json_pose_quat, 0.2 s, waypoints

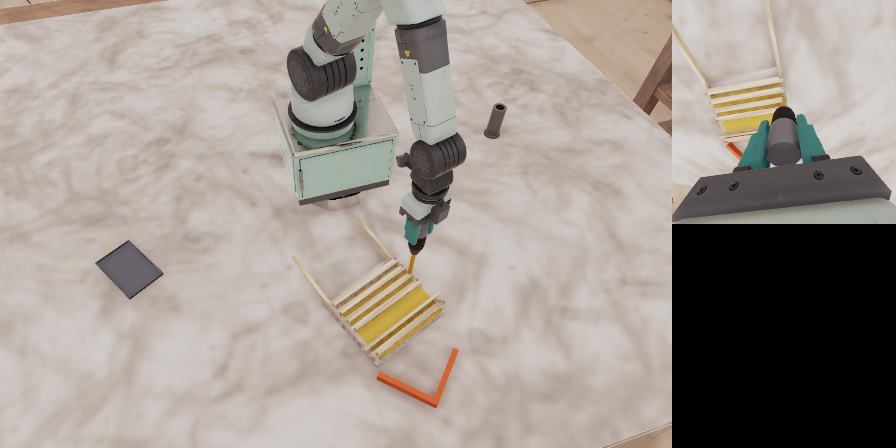R 352 75 192, -1 -1 -100, -37 93 -1, 36. Camera 901 -280 1010, -59 19 -78, 30 95 0
{"arm": {"position": [0.352, 0.075, 0.192], "rotation": [0.006, 0.188, -0.982, 0.005], "gripper": 0.036}}

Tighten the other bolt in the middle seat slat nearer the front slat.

{"arm": {"position": [0.352, 0.074, 0.190], "rotation": [0.006, 0.188, -0.982, -0.001], "gripper": 0.000}}
